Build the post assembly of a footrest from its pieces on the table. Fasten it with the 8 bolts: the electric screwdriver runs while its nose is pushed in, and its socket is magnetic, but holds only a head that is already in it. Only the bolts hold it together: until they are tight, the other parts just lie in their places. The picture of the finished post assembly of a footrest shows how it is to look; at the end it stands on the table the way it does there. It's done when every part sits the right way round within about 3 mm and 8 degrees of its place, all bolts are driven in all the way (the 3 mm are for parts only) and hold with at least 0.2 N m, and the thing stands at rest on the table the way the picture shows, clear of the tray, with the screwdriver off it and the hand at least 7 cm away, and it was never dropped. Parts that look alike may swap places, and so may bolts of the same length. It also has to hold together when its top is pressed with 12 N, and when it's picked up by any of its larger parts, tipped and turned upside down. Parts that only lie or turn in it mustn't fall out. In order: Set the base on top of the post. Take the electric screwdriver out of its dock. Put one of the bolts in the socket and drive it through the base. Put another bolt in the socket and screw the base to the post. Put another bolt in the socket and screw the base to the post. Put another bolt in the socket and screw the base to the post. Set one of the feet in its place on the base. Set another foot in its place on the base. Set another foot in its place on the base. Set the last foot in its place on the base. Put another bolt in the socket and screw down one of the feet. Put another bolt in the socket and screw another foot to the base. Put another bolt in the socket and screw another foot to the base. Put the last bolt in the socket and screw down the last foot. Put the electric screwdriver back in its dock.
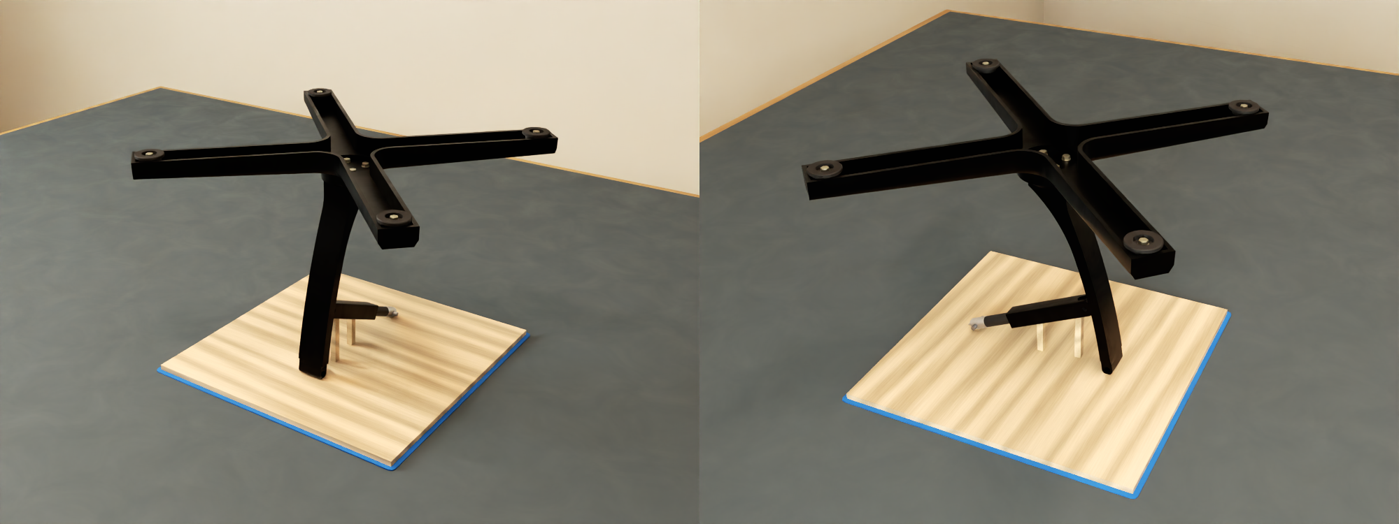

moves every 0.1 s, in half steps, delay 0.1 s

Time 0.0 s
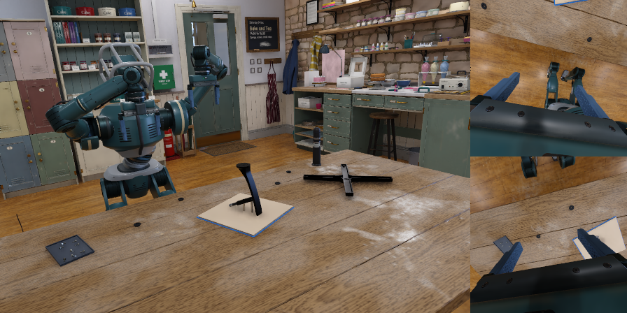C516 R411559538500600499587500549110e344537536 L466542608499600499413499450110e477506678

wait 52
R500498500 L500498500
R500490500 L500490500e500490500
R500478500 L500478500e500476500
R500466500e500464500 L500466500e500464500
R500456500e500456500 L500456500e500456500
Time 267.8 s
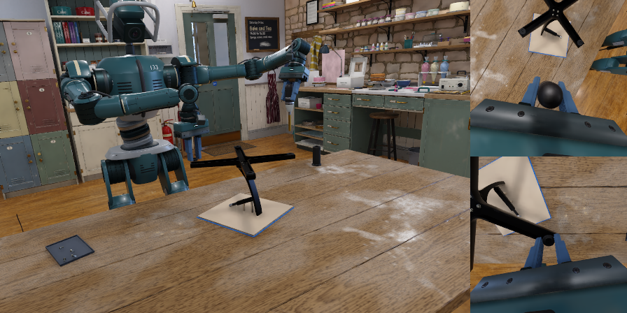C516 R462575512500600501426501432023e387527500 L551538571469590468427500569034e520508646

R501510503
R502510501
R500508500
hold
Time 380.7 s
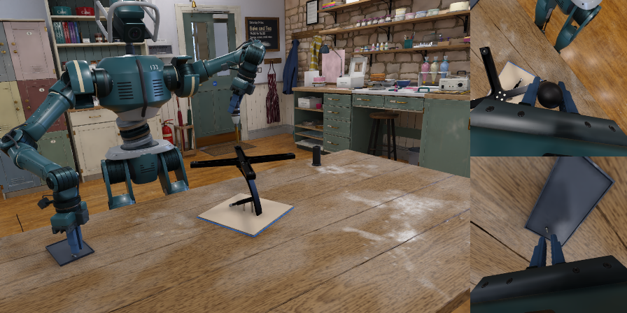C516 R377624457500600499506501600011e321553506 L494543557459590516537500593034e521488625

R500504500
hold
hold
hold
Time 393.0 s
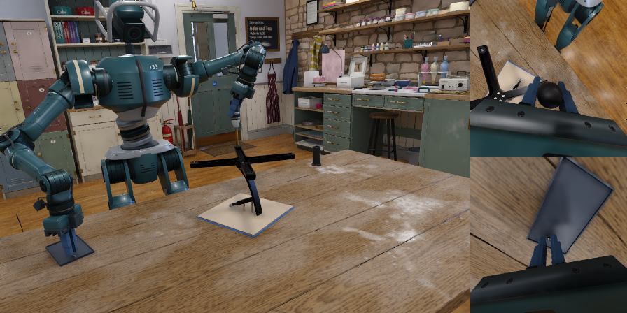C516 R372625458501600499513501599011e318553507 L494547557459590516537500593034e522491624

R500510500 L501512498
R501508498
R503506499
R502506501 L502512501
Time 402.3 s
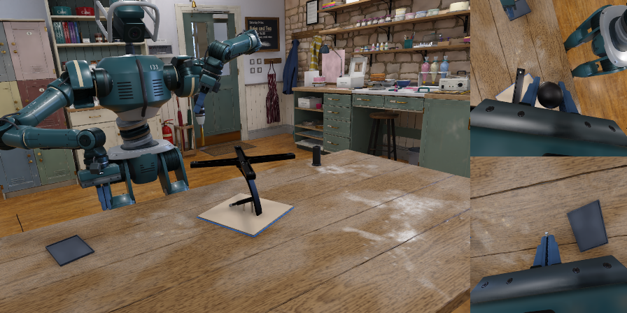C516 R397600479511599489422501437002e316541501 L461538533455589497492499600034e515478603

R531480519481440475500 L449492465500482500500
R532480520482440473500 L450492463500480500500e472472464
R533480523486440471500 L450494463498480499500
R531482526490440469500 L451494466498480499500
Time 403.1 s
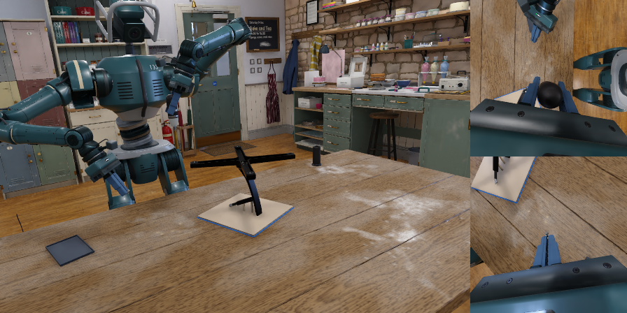C516 R409592490557582501499502400002e305536505 L440536519458590485464499593034e502468587

R526478530505438467500 L454496468500484500500
R526478533509438470500 L457498471500486500500
R526476537513440470500 L463498472500488500500
R523472538516440470500 L465500476499492502500
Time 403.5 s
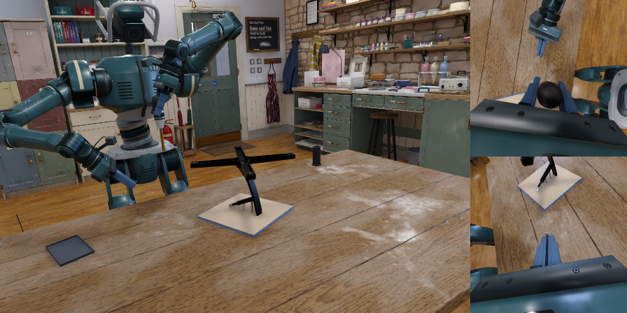C516 R414587496566567533542502409002e310541504 L431536512461590480454499589034e493464580

R523472538519442469500 L470504480
R524472536523446470500 L475506483
R527468535529458469500 L480506486
R530466538533470469500 L484504489
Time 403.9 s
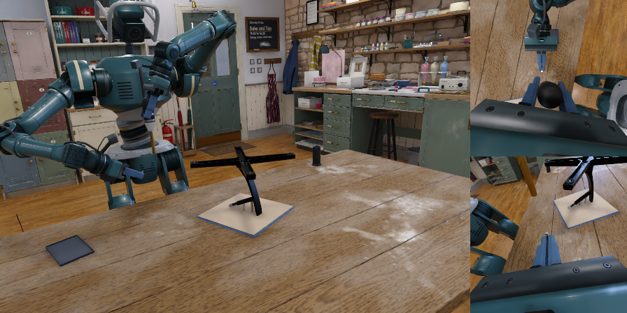C516 R419582503559546567574501433002e323549502 L425537508461590479451499587034e489464576

R526472533529484476500 L488502492
R520478524521494483500 L493500495
R510488510511498491500
hold
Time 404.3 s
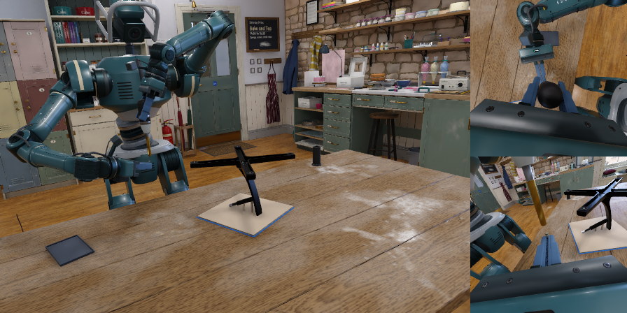C516 R424576509557522579581500442002e329554503 L423538506461589479451499587034e488465574

L500500500
hold
hold
hold
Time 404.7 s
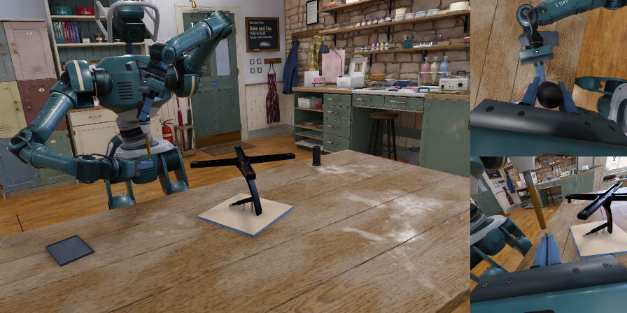C516 R424576509557522579581500442002e329554503 L423538506461589479451499587034e488465574

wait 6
L501500498
L502506497
L501512496
L499510497
L498506499
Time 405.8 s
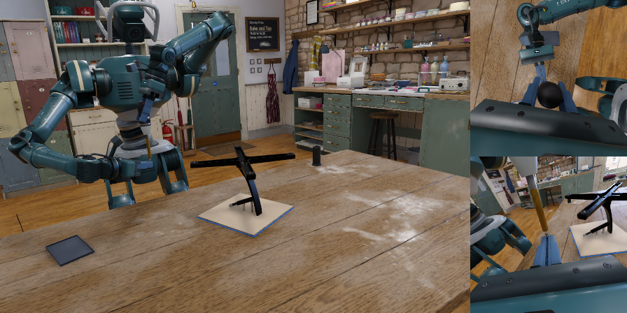C516 R424576509557522579581500442002e329554503 L423540505461590479452499587034e487466573

L500504500
hold
L500502500
hold
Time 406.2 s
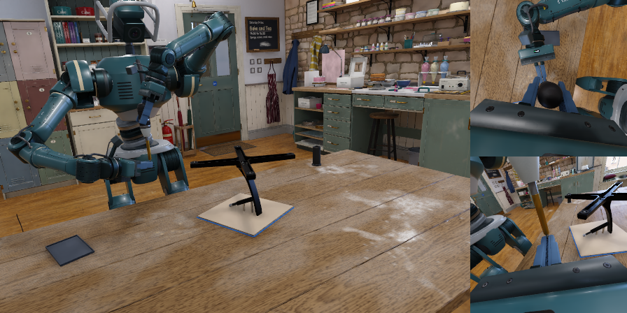C516 R424576509557522579581500442002e329554503 L423541505461590479451499587034e487466573

hold
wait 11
L499500502500512500500
L498500503500534500500
L498500506500550500500
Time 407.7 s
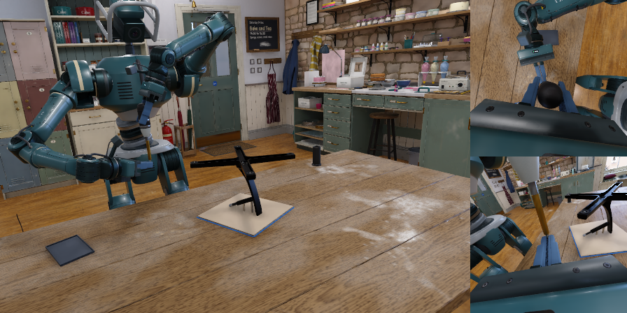C516 R424576509557522579581500442002e329554503 L422541506459590484461499592034e489469571

L498500506500556500500
L498500506500556500500
L498500506500554500500
L500500507500554500500
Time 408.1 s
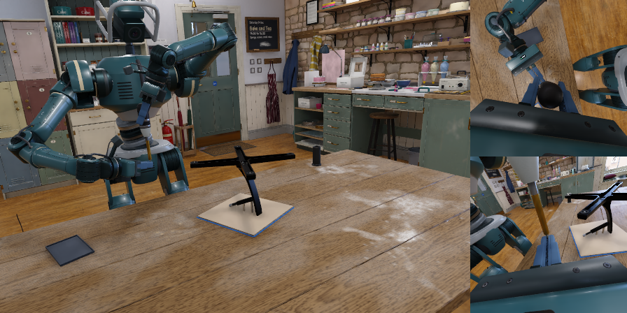C516 R424576509557522579581500442002e329554503 L422541507456590501500499600034e490478566

L502500508499556502500
L503500507499554502500
L501500506498554499500
L501498506498556499500
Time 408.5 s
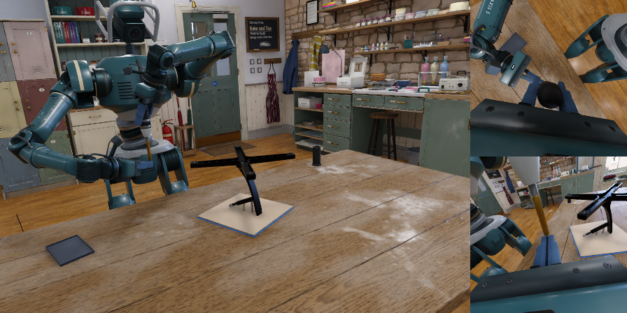C516 R424576509557522579581500442002e329554503 L421541508459589518539499592034e487484561

R499500502 L501498506500554500500
L504498505500554500500
L505498506499554502500
L505498503499540502500
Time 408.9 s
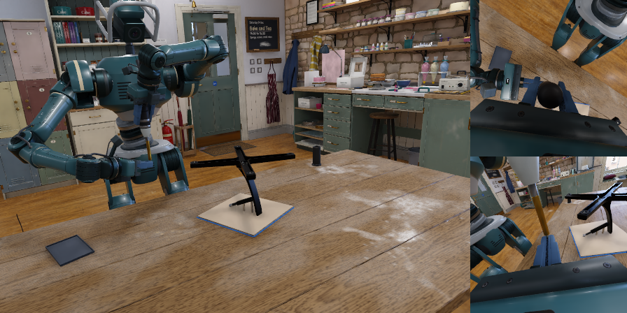C516 R424576509557522579581500442001e329554503 L421541509469589533572500570034e480487556

L502500501500520500500
hold
L500500500497500501500
hold
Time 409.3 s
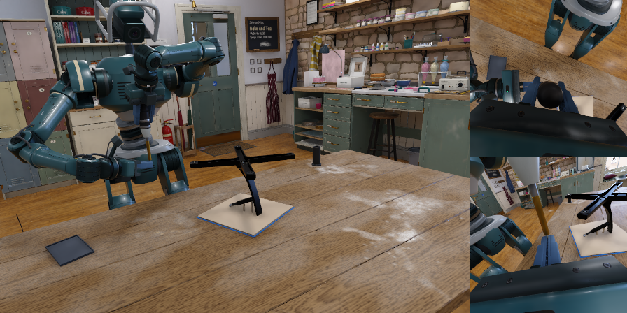C516 R424576509557522579581500442001e329554503 L422541510472589535578500563034e479488555

hold
hold
hold
hold
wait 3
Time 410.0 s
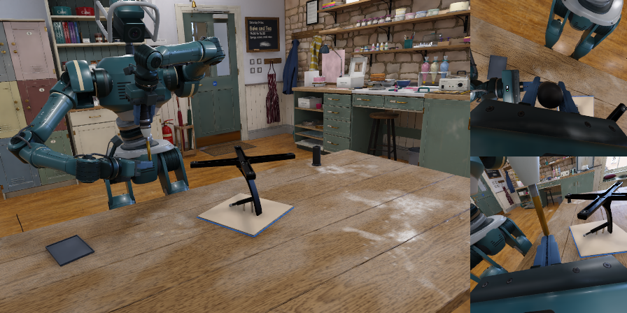C516 R424576509557522579581500442001e329554503 L422541510472589535578500563034e479488555

hold
hold
hold
hold
hold
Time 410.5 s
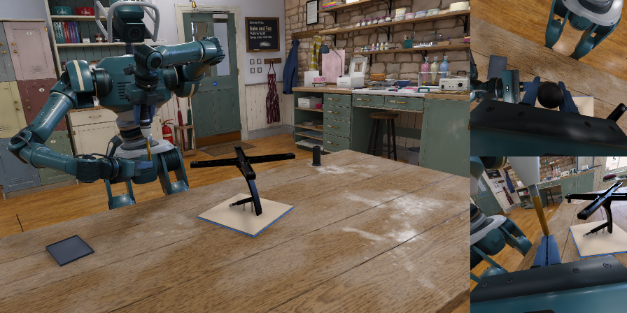C516 R424576509557522579581500442001e329554503 L422541510472589535578500563034e479488555

hold
hold
hold
hold
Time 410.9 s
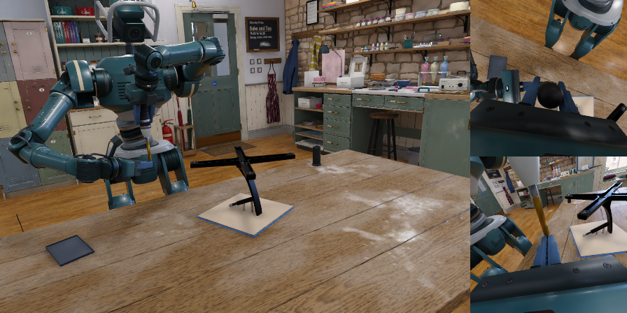C516 R424576509557522579581500442001e329554503 L422541510472589535578500563034e479488555

hold
hold
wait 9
R502502501500500500514
R502502501500500500507
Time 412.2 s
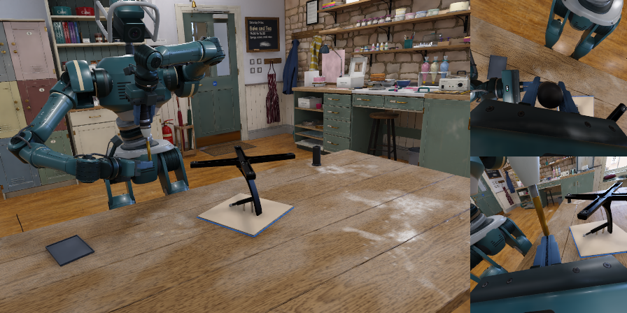C516 R424576509557522579581500442002e329554503 L422541510472589535578500563034e479488555

hold
hold
R498498499500500500529
R495500494 L507494500
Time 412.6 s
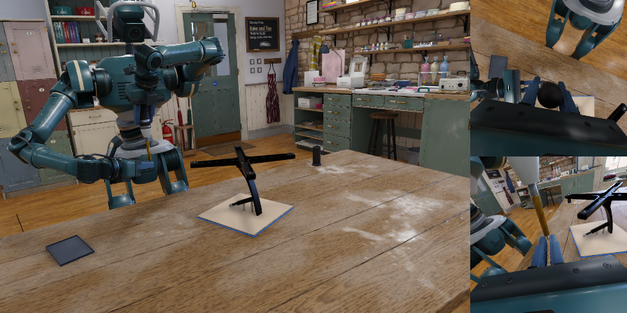C516 R424576509557522579581500442008e329554503 L422541510472590534578501563034e479488555

R490500486499500502500 L516492501501498498500
R477502474494500505500 L537490503500490500500
R463502462486500510500 L559490506500482500500
R451502459476500517500 L583490506500470500500
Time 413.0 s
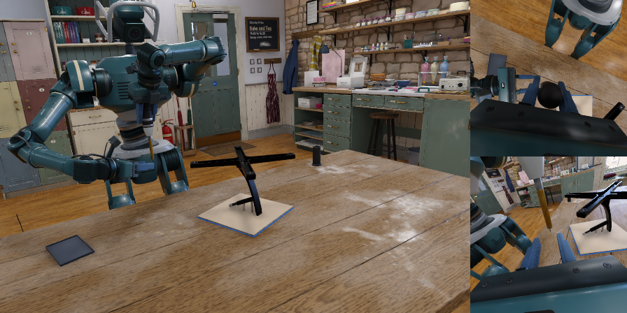C516 R420576505556525579581501442037e327551502 L427540510470590533575500567034e485487558

R446500463463498526500 L596494508502462501500
R440498464457498531500e458436483 L602498507502458501500
R440496461454496532500 L600500506500458500500
R438496460454496531500 L600498506501458498500
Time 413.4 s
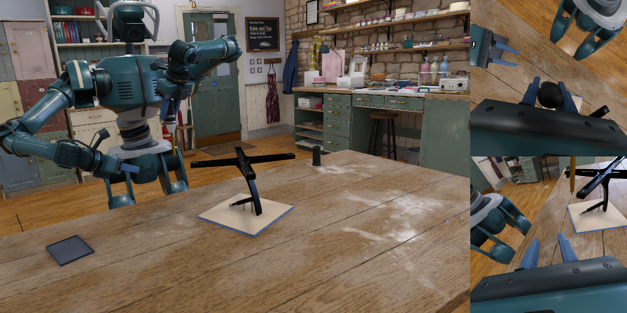C516 R409576497548555569582501442037e319539499 L447539511462589524554500584034e500486570

R437498461454496531500 L602498507501458498500
R435496460453496533500 L605496507500458500500
R437494461453496533500 L603496505500458500500e539498560
R436492459452496530500 L605498507500456500500
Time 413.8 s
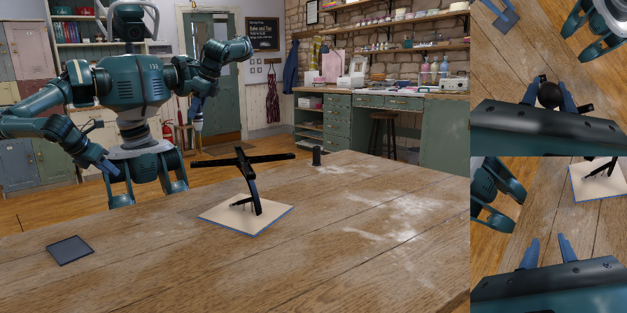C516 R396575489530584546583501445037e313530498 L469539512456589512526500597034e509487582

R436490456452496530500 L606498505500456500500
R437488457455496530500 L606500505500458500500
R441488459456496528500 L607500503501458498500
R451490469465496522500 L604500504501458498500
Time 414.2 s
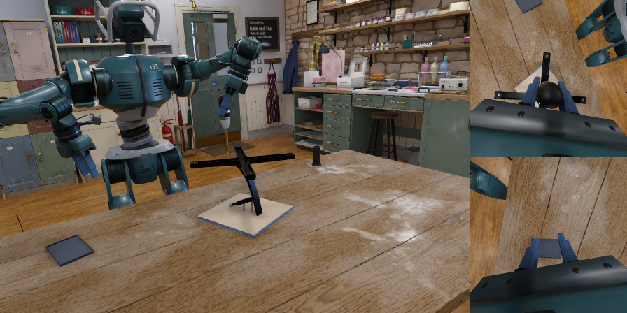C516 R382573480509598515585500447037e308524500 L492539513455589498494500600034e515488592

R464492478474498516500 L603498505498458499500
R480494486486498510500 L605498507498456499500
L604498508500456500500
L605498507500456500500
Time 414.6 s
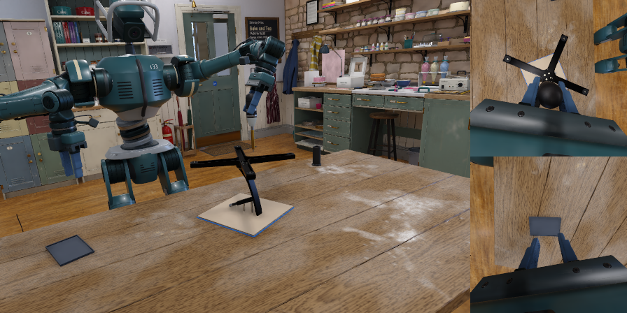C516 R376571475499600499586501448037e306523500 L514539515458589484464500593034e518490598

L605500507500458500500
L598502506500462500500
L586506506501466498500
L559510502501476498500
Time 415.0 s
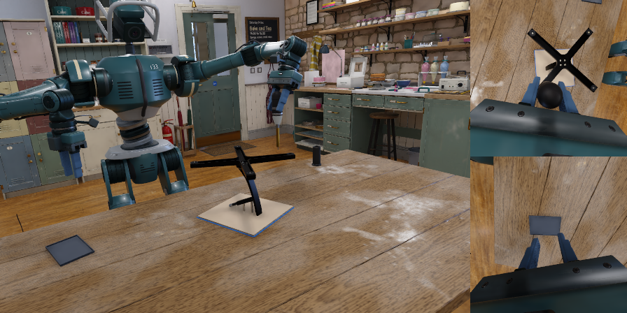C516 R376572475499600500586501448037e306523500 L535539516464589472438499579034e519493599

L530514502500486500500
L510514500e500500500
L503510499
L498504499
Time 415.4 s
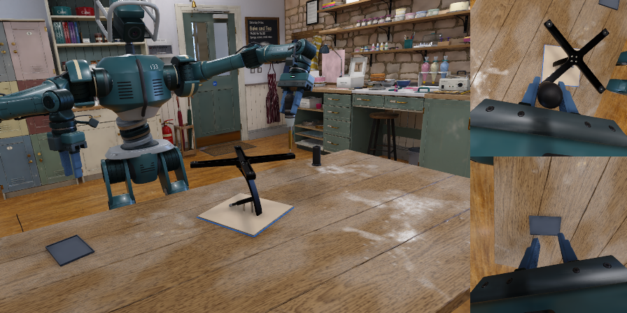C516 R376571475499600500586501448037e306523500 L542543517467589469431499573034e519493598

L498504499
L500500500
hold
hold
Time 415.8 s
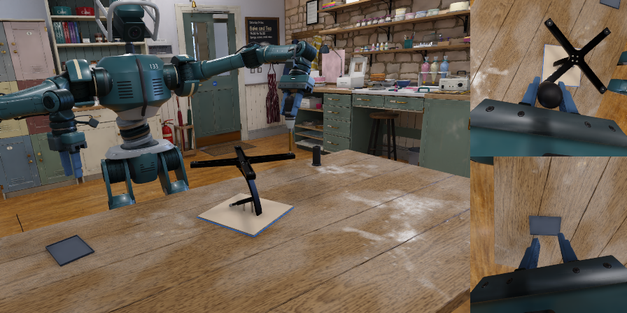C516 R376572475499600500586501448037e306523500 L542543517467589470431499573034e519494598

hold
hold
hold
hold
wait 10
